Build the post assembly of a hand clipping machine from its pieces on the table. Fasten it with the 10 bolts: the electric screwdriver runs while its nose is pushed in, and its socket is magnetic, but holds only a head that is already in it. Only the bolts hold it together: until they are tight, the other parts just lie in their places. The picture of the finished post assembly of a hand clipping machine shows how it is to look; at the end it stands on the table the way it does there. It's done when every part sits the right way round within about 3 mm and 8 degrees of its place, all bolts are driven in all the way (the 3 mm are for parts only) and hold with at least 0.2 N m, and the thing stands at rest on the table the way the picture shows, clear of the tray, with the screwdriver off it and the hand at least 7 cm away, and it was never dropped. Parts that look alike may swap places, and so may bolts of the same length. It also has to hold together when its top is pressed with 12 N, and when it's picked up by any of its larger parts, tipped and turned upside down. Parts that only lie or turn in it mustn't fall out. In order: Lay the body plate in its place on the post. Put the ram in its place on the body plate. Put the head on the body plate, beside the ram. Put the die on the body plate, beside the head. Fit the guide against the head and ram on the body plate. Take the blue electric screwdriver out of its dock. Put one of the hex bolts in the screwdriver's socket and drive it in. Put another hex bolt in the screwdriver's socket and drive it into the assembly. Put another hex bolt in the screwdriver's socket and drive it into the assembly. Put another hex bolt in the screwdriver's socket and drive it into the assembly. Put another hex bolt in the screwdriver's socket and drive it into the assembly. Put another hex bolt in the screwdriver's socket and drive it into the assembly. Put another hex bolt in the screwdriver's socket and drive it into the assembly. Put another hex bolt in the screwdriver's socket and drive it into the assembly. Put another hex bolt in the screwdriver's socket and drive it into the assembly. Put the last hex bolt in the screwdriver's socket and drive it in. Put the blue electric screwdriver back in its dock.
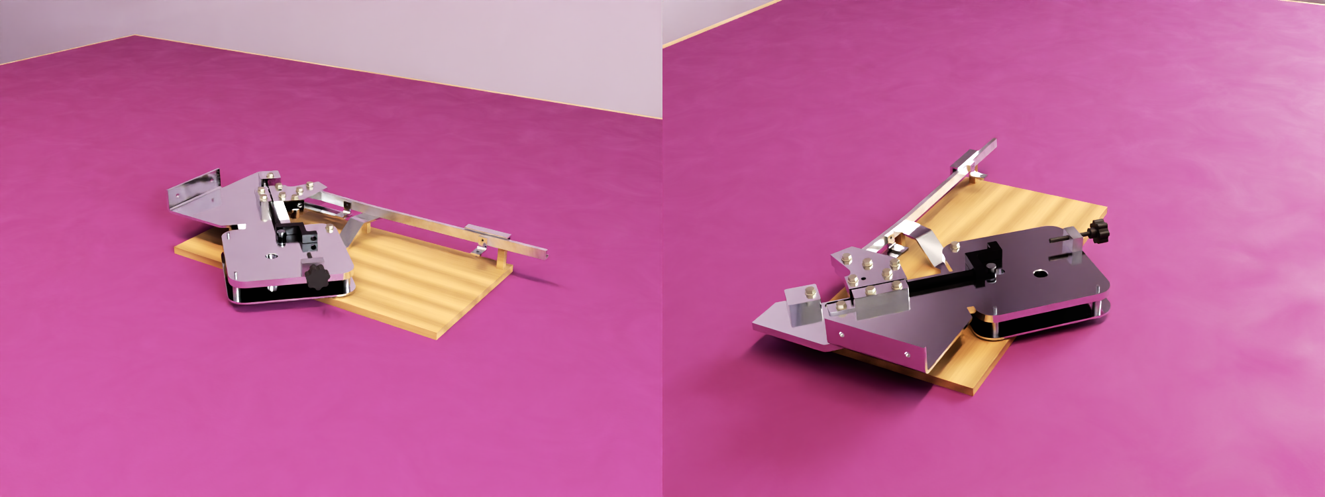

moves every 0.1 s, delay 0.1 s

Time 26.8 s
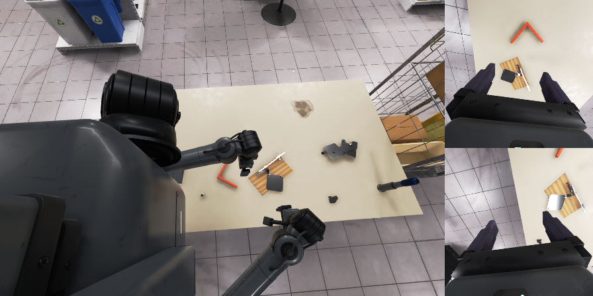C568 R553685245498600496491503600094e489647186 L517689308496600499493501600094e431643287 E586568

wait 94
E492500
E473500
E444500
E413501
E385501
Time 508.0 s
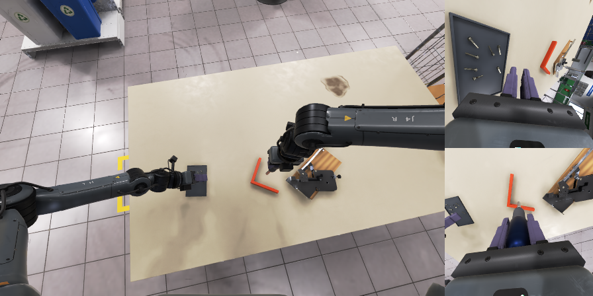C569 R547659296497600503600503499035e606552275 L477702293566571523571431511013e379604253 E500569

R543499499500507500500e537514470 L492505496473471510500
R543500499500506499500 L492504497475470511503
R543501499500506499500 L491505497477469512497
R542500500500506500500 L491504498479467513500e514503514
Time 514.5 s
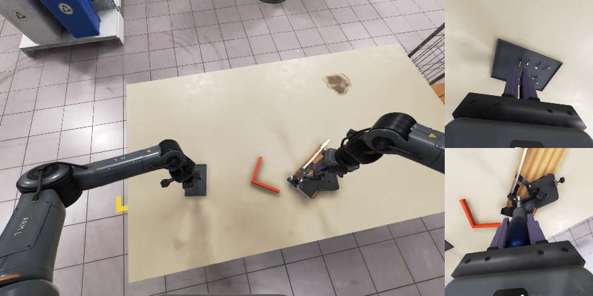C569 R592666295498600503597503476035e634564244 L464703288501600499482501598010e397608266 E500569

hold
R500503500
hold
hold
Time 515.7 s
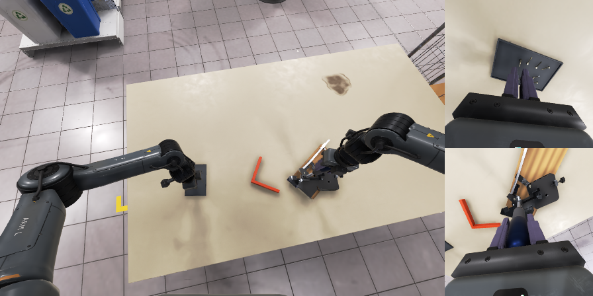C569 R592667295498600503597503476035e634564244 L464703288501600499482501598010e397608266 E500569

hold
hold
hold
hold
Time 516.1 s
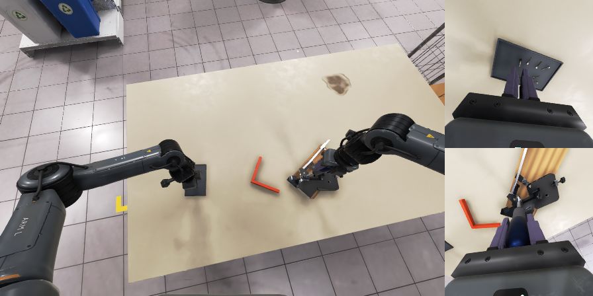C569 R592667295498600503597503476035e634565244 L464703288501600499482501598010e397608266 E500569

hold
hold
R500503500
hold
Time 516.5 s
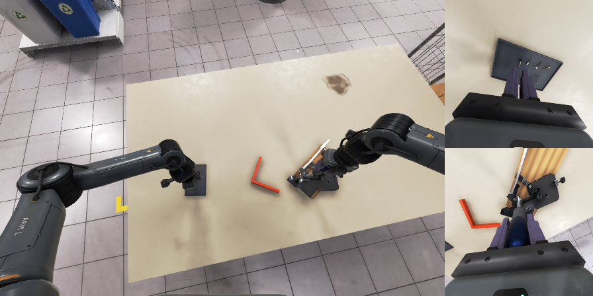C569 R592667295498600503597503476035e634565244 L464703288501600499482501598010e397608266 E500569

hold
R500504499
hold
hold
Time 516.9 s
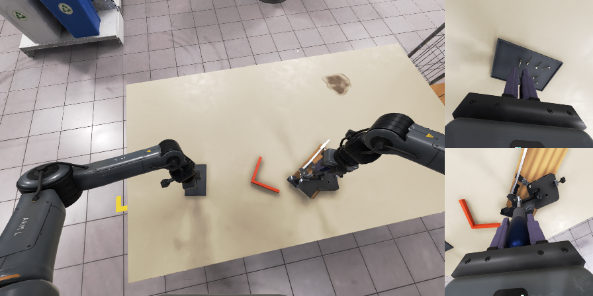C569 R592667295498600503597503476035e634565244 L464703288501600499482501598010e397608266 E500569

hold
hold
R500503500
hold
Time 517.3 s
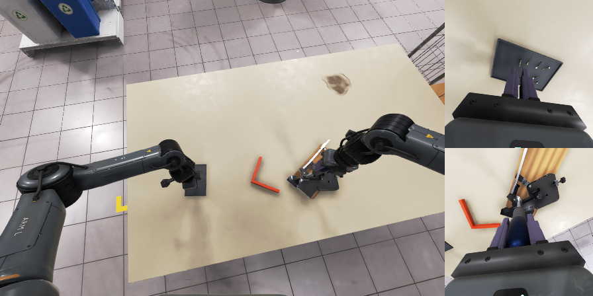C569 R592667295498600503597503476035e634565244 L464703288501600499482501598010e397608266 E500569

hold
hold
hold
hold
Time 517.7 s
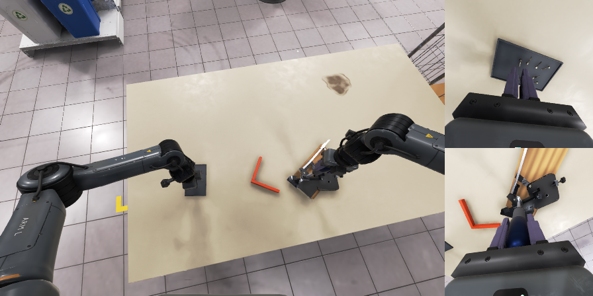C569 R592667295498600503597503476035e634565244 L464703288501600499482501598010e397608266 E500569

R500504499
hold
hold
hold
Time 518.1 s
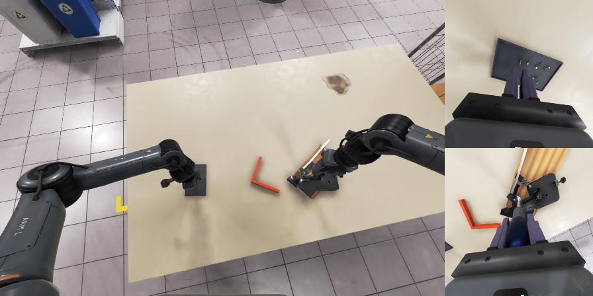C569 R592668295498600503597503476035e634565244 L464703288501600499482501598010e397608266 E500569

hold
hold
hold
hold
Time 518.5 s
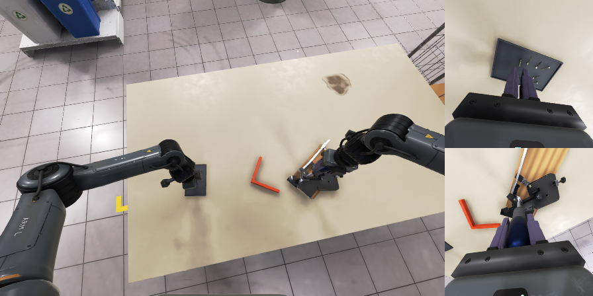C569 R592668295498600503597503476035e634565244 L464703288501600499482501598010e397608266 E500569

hold
hold
hold
hold
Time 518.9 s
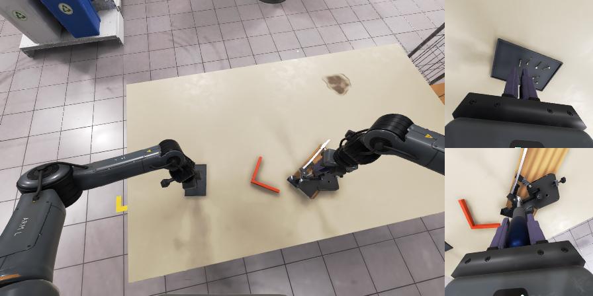C569 R592668295498600503597503476035e634565244 L464703288501600499482501598010e397608266 E500569

R500503500
hold
hold
hold
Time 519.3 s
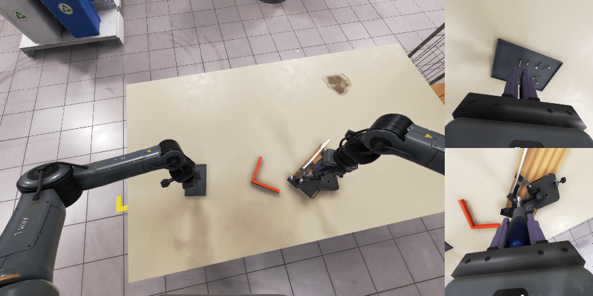C569 R592668295498600503597503476035e634565244 L464703288501600499482501598010e397608266 E500569

hold
hold
hold
hold
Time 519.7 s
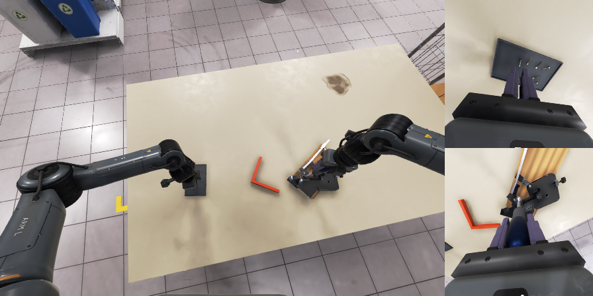C569 R592668295498600503597503476035e634565244 L464703288501600499482501598010e397608266 E500569

hold
R500503500
hold
hold
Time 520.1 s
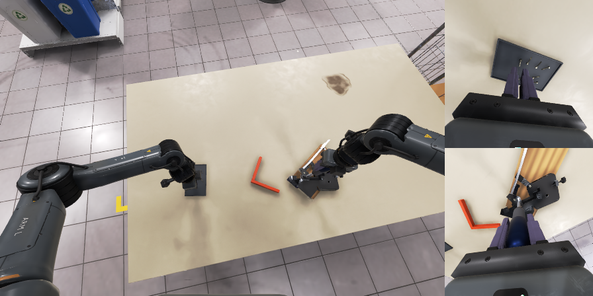C569 R592668295498600503597503476035e634565244 L464703288501600499482501598010e397608266 E500569

hold
hold
hold
hold
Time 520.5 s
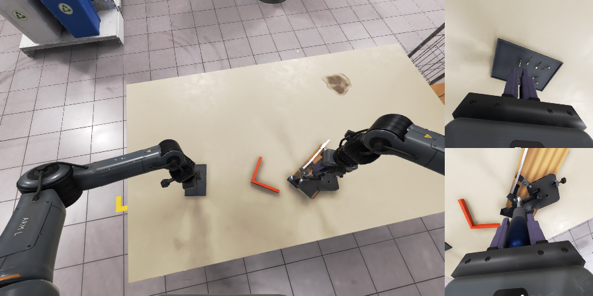C569 R592668295498600503597503476035e634565244 L464703288501600499482501598010e397608266 E500569

hold
hold
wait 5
R500499499
R500494499
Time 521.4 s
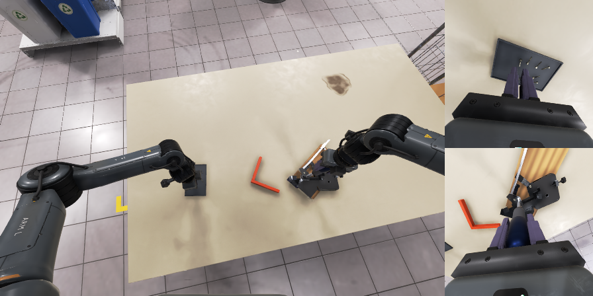C569 R592668295498600503597503476035e634565244 L464703288501600499482501598010e397608266 E500569

R500490499
R501484501
R501479502
R500475501
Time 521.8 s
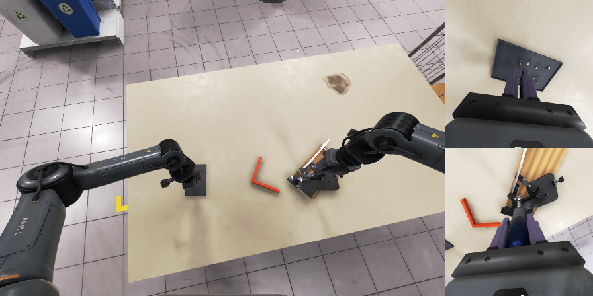C569 R592664295498600504597503476035e635564243 L464703288501600499482501598010e397608266 E500569

R500479500
R499486500
R500493500
hold
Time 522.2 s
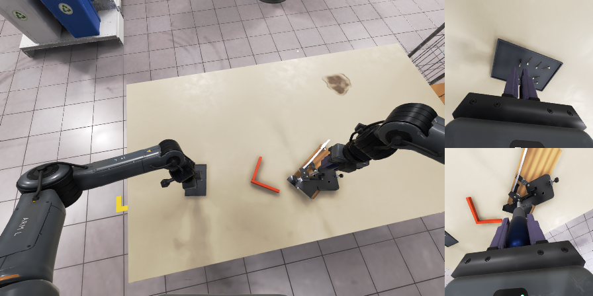C569 R592656295498600503597503476035e636562241 L464703288501600499482501598010e397608266 E500569

hold
hold
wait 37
L500500500500501500500
L500501501501506500500
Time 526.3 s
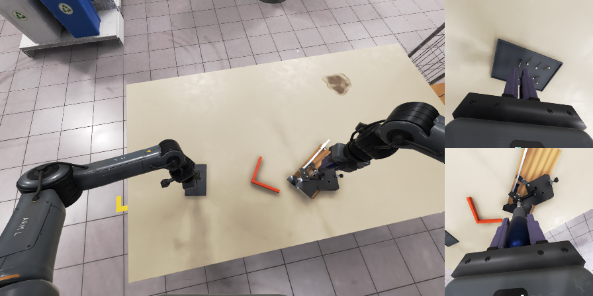C569 R592655295498600503597503476035e636561241 L464703288501600499482501598010e397608266 E500569

L500501502501514500500
L500500503501525501500
L500499505502534501500
L500499505502539501500
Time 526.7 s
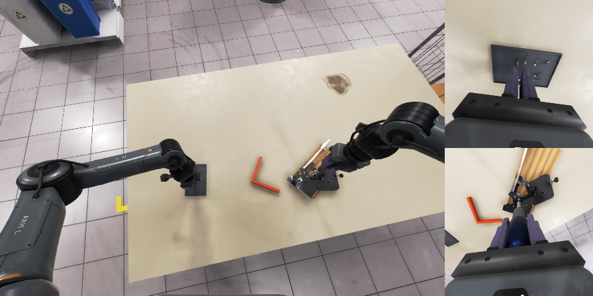C569 R592655295498600503597503476035e636561241 L464704289500600501511500599010e398607267 E500569

L500500504502541501500
L501500504502542501500e506488511
L502500504502542502500
L501500505502541502500
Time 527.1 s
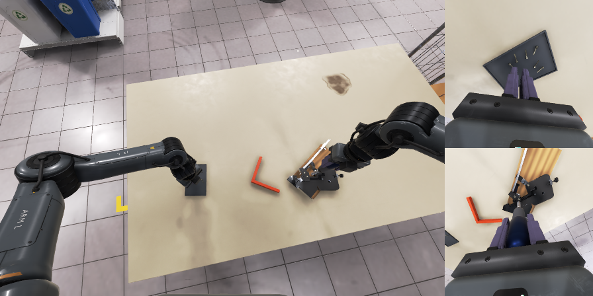C569 R592655295498600503597503476035e636561241 L465703292499600504567498574010e400602271 E500569

R500499500 L501500505501541501500
L500500505501542501500
L501499506502542501500
L501499506502542502500e509486510
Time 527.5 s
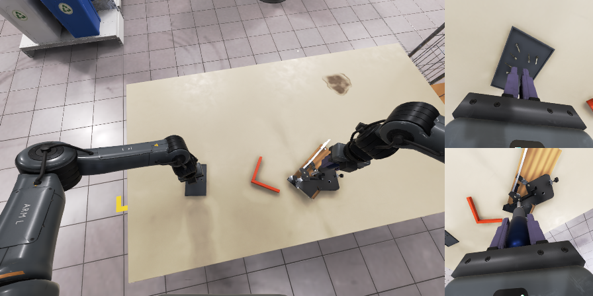C569 R592655295498600503597503476035e636561241 L467703294501600506598498520010e403598275 E500569

L500500505501541502500
L500500505501541502500
L500500505501542502500
L501500505500542502500
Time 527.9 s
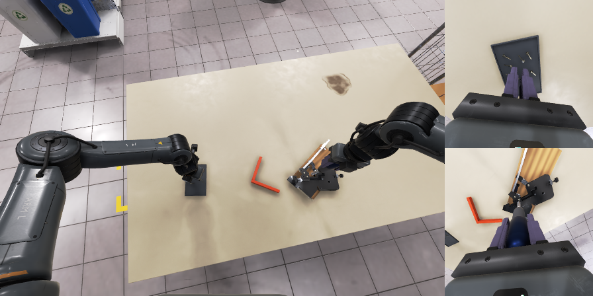C569 R592655295498600503597503476035e636561241 L468703295502600507591501458010e406593279 E500569

L501500506500541502500
L501500506501541501500e512485508
L501500506501542501500
L501500506500542502500e511491506
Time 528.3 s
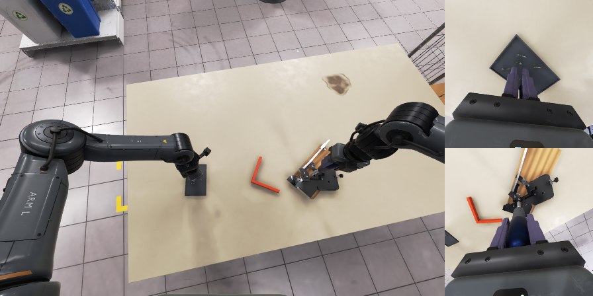C569 R592656295498600503597503476035e636562241 L468704297503600506548504412010e411587282 E500569

L501500505500541503500e506498503
L500500504500541502500e502502500
L500500505500542502500e503499501
L500500505500542502500e503500501
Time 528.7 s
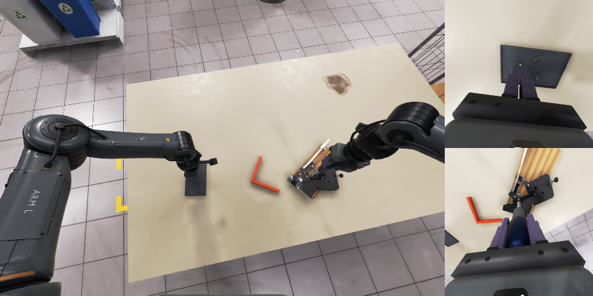C569 R592655295498600503597503476035e636562241 L468704298503600504486504401010e414585284 E500569

L501500505500541502500
L500500505499540503500e509493504
L500500506499538503500
L500499504500529502500
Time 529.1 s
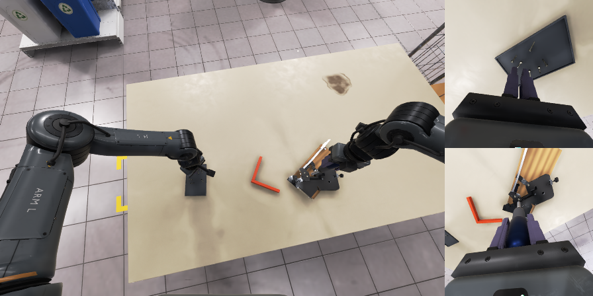C569 R592655295498600503597503476035e636561241 L467703299501600501431502428010e417583285 E500569

L501499502500519501500
L500500501500509500500
hold
L500499500500500500500
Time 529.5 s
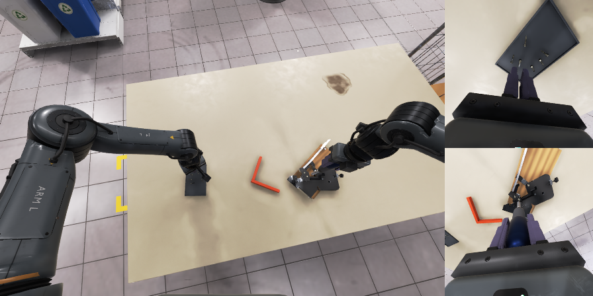C569 R592655295498600503597503476035e636561241 L467703300500600501415501447010e420580286 E500569

hold
L501500500
hold
hold
hold
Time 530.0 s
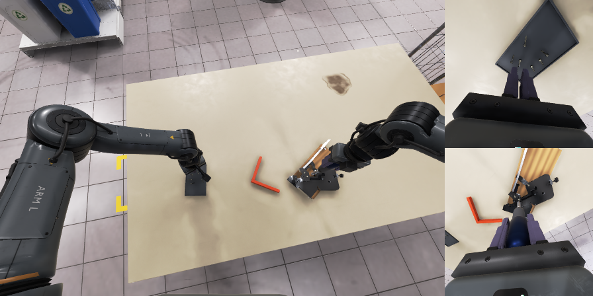C569 R592655295498600503597503476035e636561241 L467703300500600501416501447010e420580286 E500569

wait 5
L500501500
L500507500500501500500
L500513500
L501515499500501500500
L501513499500501500500
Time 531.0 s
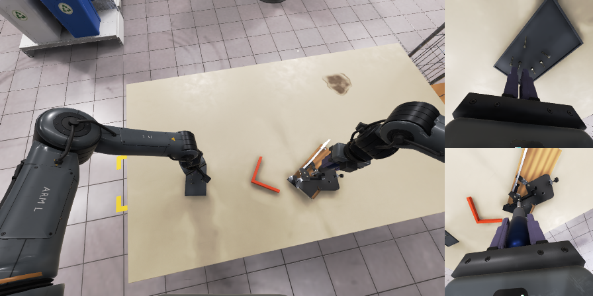C569 R592655295498600503597503476035e636561241 L467707300500600501415501447010e420582286 E500569

L501510499
L500506500
L500503500
L500503500500500500497
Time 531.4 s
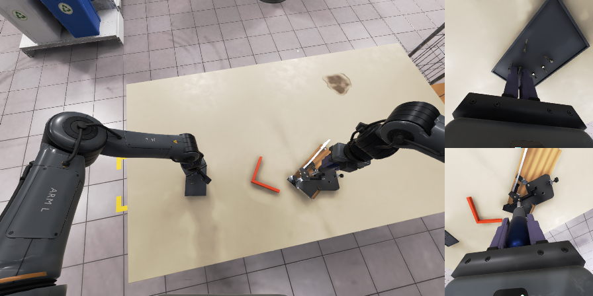C569 R592655295498600503597503476035e636561241 L467710299500600501415501448010e422585285 E500569

hold
hold
hold
L500503500500500500497
hold
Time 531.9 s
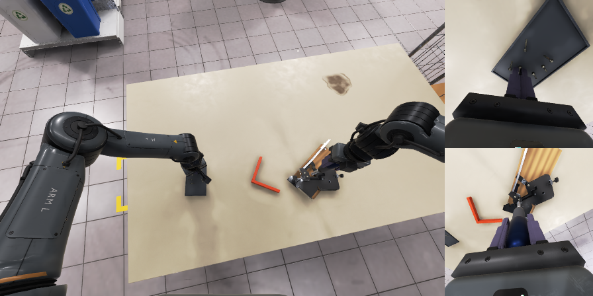C569 R592655295498600503597503476035e636561241 L467710300500600501415501448004e422585285 E500569

hold
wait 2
L500503499501500501507
hold
L500503499500500500500
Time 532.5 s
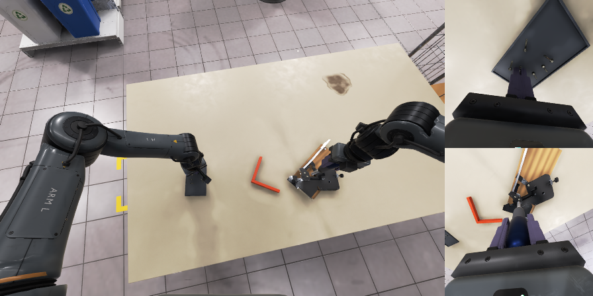C569 R592655295498600503597503476035e636561241 L467710300500600501414501448002e422585285 E500569

hold
hold
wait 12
R500499500 L500500499
R499499500 L500493499
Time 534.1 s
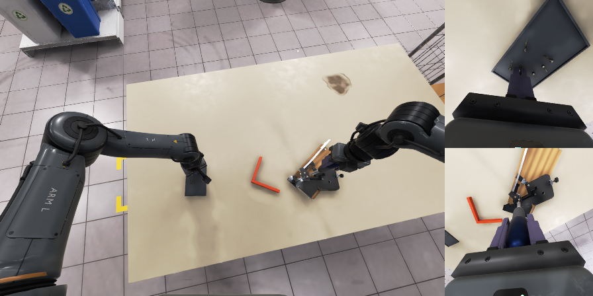C569 R592655295498600503597503476035e636561241 L467710300500600501414501448002e422585285 E500569

R498499500 L500487500500494500500
R497498501 L499486502500482499500
R495498501500499500500e498496503 L499490501501472499500
R493498500 L500495500501466499500e490506496
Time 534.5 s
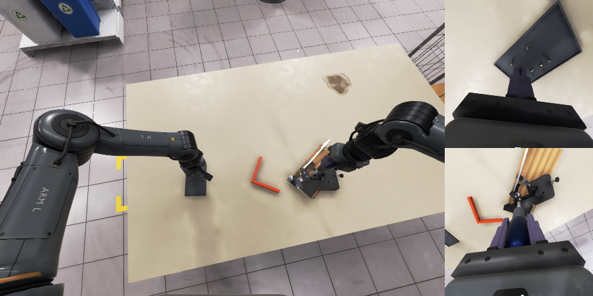C569 R591654295498600503597503476035e636561241 L467705300501600501425502434002e419583285 E500569

R493498499500499500500e498498504 L501498499501464498500
R493498501 L501498501501464498500
R491499500500498500500 L499500500501465499500
R489497500 L500498501501465499500
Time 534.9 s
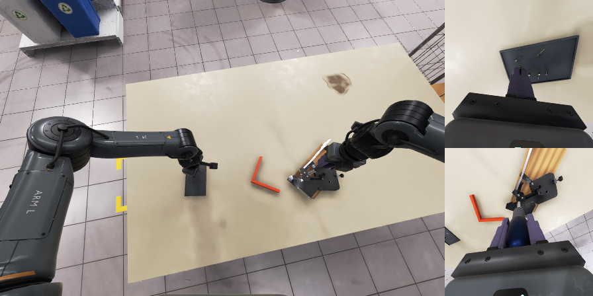C569 R588654295498600504597503477035e635559243 L468703300502600504470504405002e415586284 E500569

R488497500500498500500 L500499501501464498500
R487497501500498500500 L500499500501464498500
R486498501500498500500 L500499500501464499500
R486498500500498500500 L500498501501464499500
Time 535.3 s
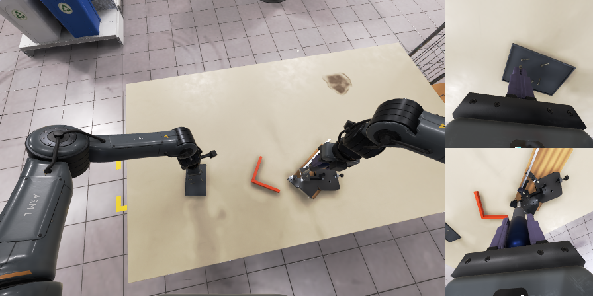C569 R582653295498600504598503481035e633559246 L469703301501600506525506403002e412591281 E500569

R486498500500498500500 L500498500501464498500
R486498501500497501500 L500499500501464498500
R486498501 L500499500501464499500
R486497500500498500500 L501499500501464499500
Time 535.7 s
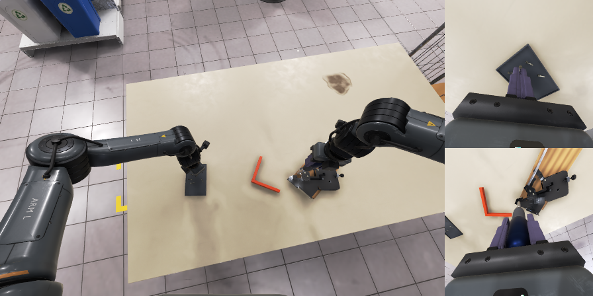C569 R576652296497600504599504484035e630559251 L469702302500600508572506431002e409595279 E500569

R486497500500498500500 L501499499501464498500
R486498500500498500500 L500499500501464498500
R486498500500498500500 L500499500501464499500e498506494
R486498501500498500500 L500499500501464499500
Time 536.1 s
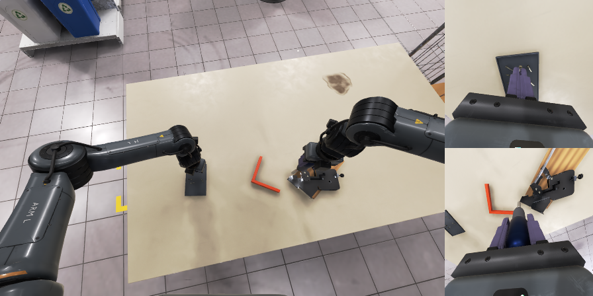C569 R569652295497600504599503487035e627558255 L468702303498600509598504479002e407600276 E500569

R486498501500497500500 L501498501502464498500
R486498500 L499499500501464499500
R485497500500498500500 L500498500501464499500
R485497501500498500500 L501498500501464498500
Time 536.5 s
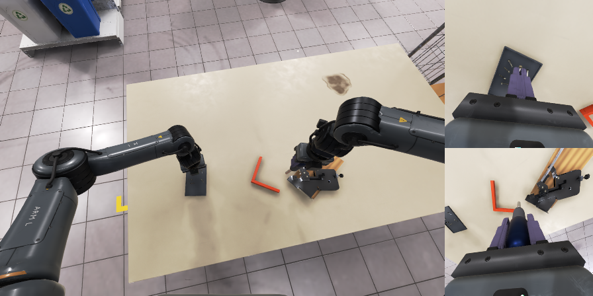C569 R563652295497600503599503490035e624558259 L467702303495600508594502533002e407604274 E500569

R485497501500498500500 L501499500501464498500
R486498500500498500500 L500499500501464498500
R487498500500498500500 L500499500501465499500
R486498500500497500500 L500498501501464499500
